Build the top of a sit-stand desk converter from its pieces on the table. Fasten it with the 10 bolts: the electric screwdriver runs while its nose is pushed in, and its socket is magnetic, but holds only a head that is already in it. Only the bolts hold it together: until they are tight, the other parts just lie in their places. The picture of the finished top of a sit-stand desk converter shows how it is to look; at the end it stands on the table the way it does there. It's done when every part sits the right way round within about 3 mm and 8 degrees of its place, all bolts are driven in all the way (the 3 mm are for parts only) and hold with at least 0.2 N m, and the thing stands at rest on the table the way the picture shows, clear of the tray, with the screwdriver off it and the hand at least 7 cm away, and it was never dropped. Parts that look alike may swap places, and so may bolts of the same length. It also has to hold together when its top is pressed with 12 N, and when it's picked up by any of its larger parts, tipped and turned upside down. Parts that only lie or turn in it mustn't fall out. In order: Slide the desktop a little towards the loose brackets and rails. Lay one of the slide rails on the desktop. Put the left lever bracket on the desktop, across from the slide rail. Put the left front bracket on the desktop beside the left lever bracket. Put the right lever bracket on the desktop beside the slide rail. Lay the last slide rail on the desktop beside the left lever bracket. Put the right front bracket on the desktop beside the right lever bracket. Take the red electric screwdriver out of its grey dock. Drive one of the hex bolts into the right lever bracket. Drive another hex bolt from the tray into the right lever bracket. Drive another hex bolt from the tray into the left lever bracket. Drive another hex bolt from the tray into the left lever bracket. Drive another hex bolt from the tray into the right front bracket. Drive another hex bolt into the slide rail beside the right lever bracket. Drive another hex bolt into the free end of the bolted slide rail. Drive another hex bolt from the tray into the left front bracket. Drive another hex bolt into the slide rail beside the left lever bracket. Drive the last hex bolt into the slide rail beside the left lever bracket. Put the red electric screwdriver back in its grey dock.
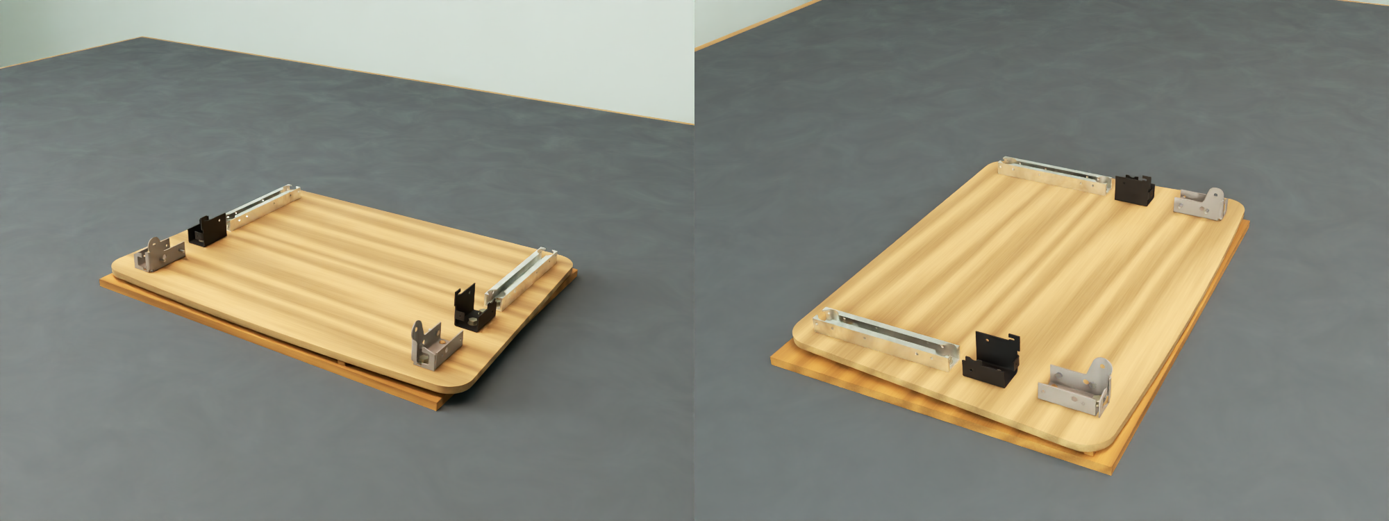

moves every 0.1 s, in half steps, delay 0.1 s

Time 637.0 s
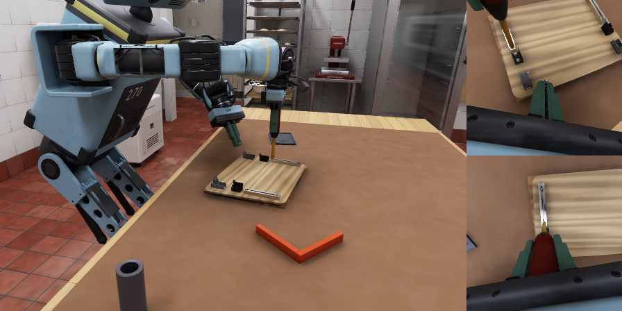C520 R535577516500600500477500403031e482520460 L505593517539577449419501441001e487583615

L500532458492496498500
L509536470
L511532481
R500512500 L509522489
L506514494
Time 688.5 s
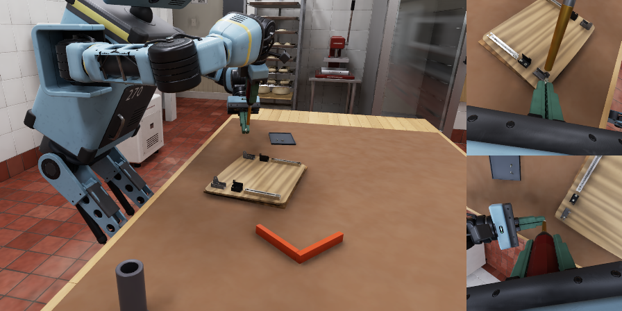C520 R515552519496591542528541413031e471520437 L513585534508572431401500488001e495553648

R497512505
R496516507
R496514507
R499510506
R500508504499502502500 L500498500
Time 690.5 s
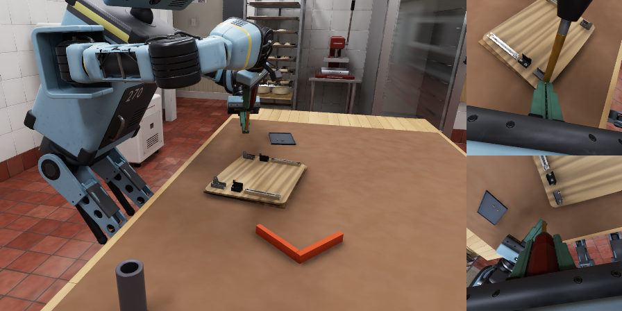C520 R514557522495591542444533424031e471519437 L513584534508572431401500488001e495553648

R497500501498534515500
R500500500498530515500
R500500500498518511500
R500498500499504502500
R498498499500488496500e498494499
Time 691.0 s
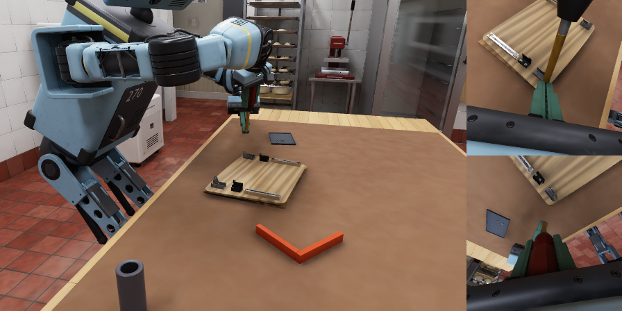C520 R514557522495591542424524439031e471517437 L513584534508572431401500488001e495553648

R499500497502476489500
R498500499502476489500
R498500499500484493500
R498498499498492496500
hold
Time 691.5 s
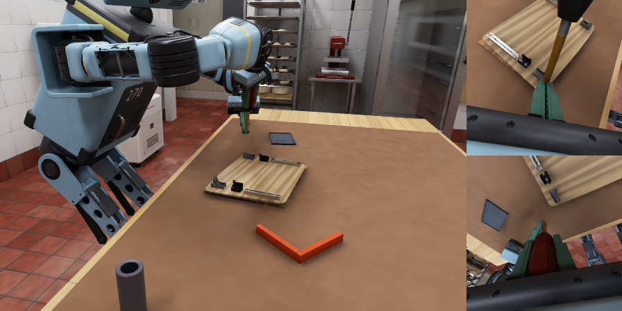C520 R514558521496591542437530429031e471518437 L513584534508572431401500488001e495553648

R498498499499498502500
hold
hold
hold
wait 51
L500502500500500500514
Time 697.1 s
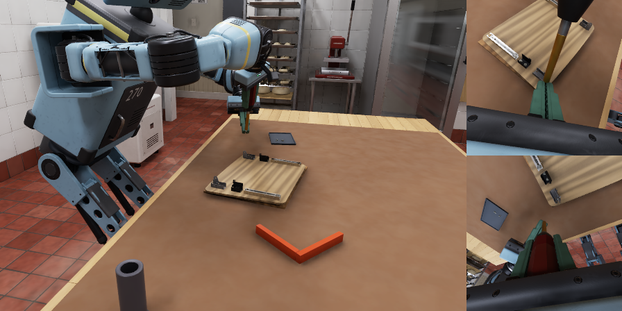C520 R514557522496591542437530428031e471518437 L513584534508572431401500489001e495553648

hold
hold
R502498501
hold
hold
hold
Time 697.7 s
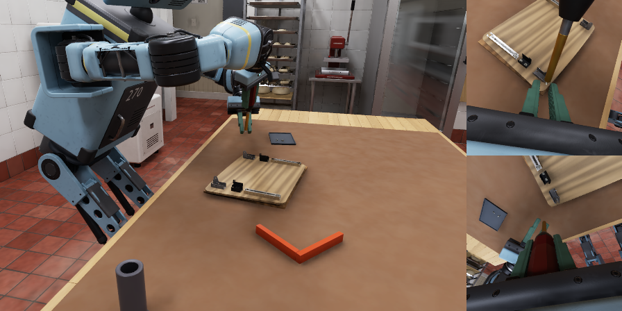C520 R514558521495591542437529428031e471518437 L513585534508572431401500489015e495553648

R500496500 L502498501
R499492495 L501496503
R497488486498498499500 L500492507
R492490474497496498500 L499486513
R482494456490490496500 L497476524502498501500
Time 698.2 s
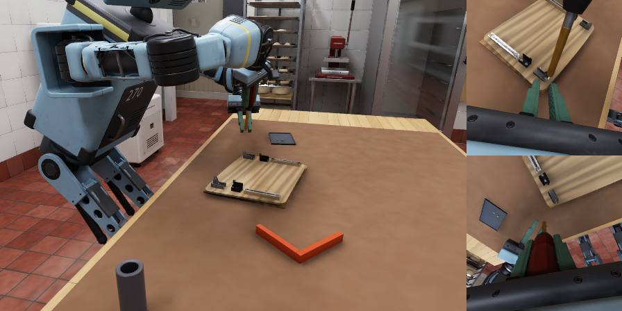C520 R514556519495591541438529427031e471517436 L513583536508572431401500488015e495553649

R473500437486486496500 L497472531502494504500
R463506419483482494500e462488455 L501474533502490508500
R459514407479480492500 L505480531503484514500
R455520405478478494500 L511492523505480519500
R453524404477476495500 L514504520504476524500
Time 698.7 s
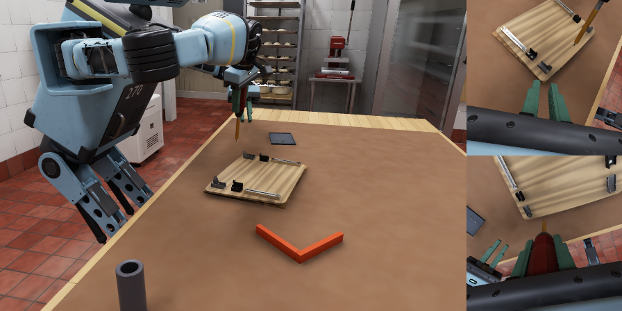C520 R505558499496597525452520415031e462515426 L514577544509574433403493479015e492547655

R455518402478476494500e441496450 L517506518506472525500
R453516404478478494500 L516508517507472523500
R459516409479480492500 L514508516507474523500
R469518425483482494500 L515506518506472525500
R477524446488486497500 L516508517506472525500
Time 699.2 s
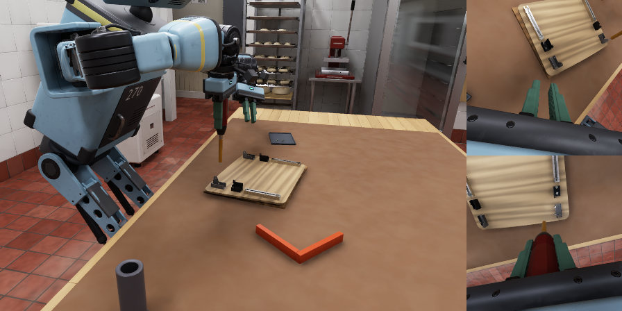C520 R493564473499600505472505404031e446516413 L518579548508579440415474454015e493547655

R485524467491492499500 L516510517507472523500
R493520484 L516510517508472521500
R499514495498500499500 L516508517506470520500e505490499
R500508500e498496499 L516508517506470520500
L516508517507468519500
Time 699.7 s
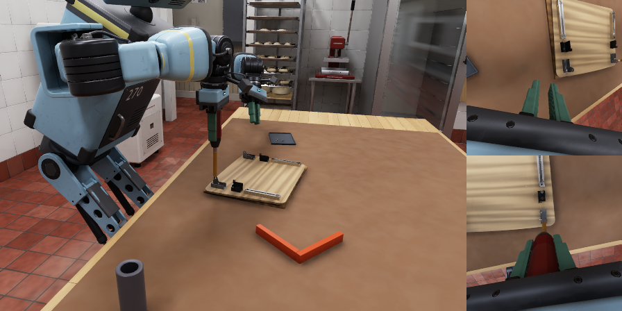C520 R490569467500600500477500403031e440518409 L522581553506584447439461431015e493546655

L514506516507468519500
L516506517507470519500
L516508517507470519500
L516508517507470519500
L515508518507468519500
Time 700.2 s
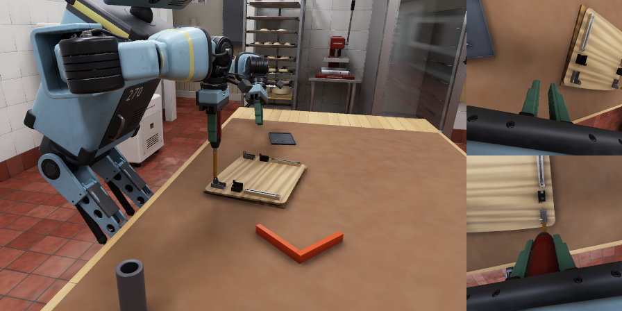C520 R490569467500600500477500403031e440517409 L527584558505589455469458415015e495545654

L515506518508468517500
L516506517508468517500
L514508516508468517500
L514510516508466514500
L513508517509466512500
